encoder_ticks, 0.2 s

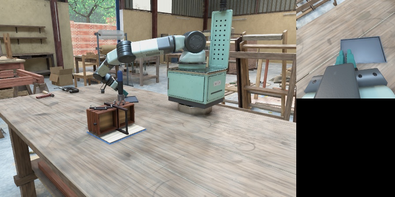R joints 38 95 -61 62 -145 -84 -57, 111 -492 34, -65 35 -67, 47 88 0, 12. Camera 1030 668 389, -68 -69 -26, -71 70 -1
2478,3127,1356,2758,398,1092,1400,12

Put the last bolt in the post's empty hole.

2485,3146,1357,2728,391,1078,1411,12
